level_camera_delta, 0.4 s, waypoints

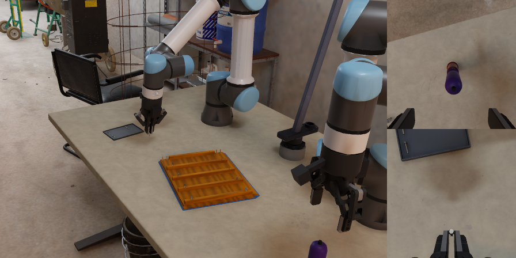R -143 688 1461, -9 98 17, 89 0 46, 7. L 288 491 679, 0 100 0, -32 0 95, 85. Camera 1547, 2 43 90, 100 -4 0

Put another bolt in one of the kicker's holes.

R574486431545511519500 L500500500500500500500
